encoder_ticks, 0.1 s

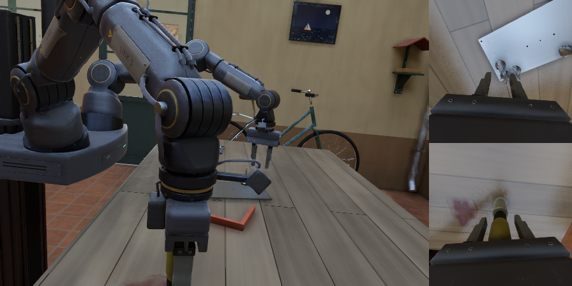R joints 31 47 -24 57 3 63 -57, 469 -600 144, -1 0 -100, 19 -98 0, 58. L joints 0 70 15 52 -38 66 95, 645 121 101, 1 0 -100, -95 32 -1, 39. Torso joints 548. Base. Camera 509 -964 415, -3 97 -23, 99 5 9
2397,2588,1780,2699,2086,2769,1398,58,2043,2844,2223,2634,1617,2799,3132,39,548,0,0,2048

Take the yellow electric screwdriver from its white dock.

2400,2595,1782,2702,2087,2757,1397,58,2043,2844,2223,2634,1617,2799,3131,39,548,0,0,2048
